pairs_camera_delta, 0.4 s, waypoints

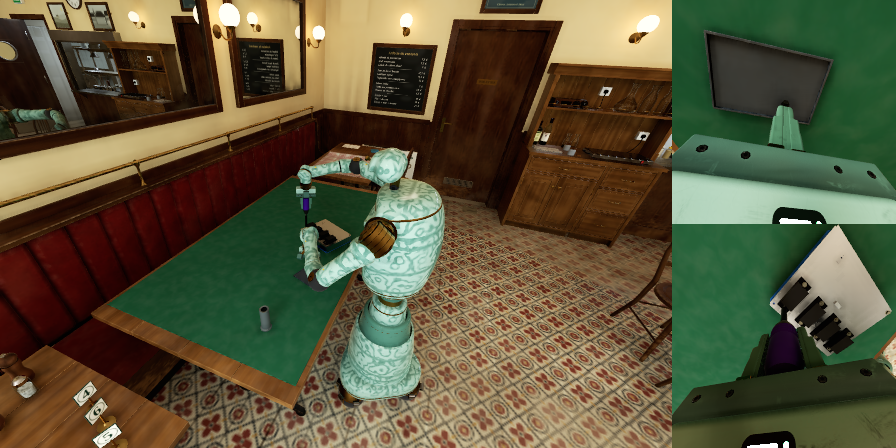R -179 -107 1675, -5 86 52, 99 -3 15, 37. L -138 232 1467, -4 85 52, -75 -37 55, 0. Base. Camera 996, 4 -85 -52

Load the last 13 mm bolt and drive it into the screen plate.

R: position x=+0 y=-8 z=-2 rotation rx=+0.2 ry=+0.0 rz=-0.1 grip=-10 | L: position x=-1 y=+1 z=+0 grip=+1 | base forward=+0 left=-1 turn_left=+0.0
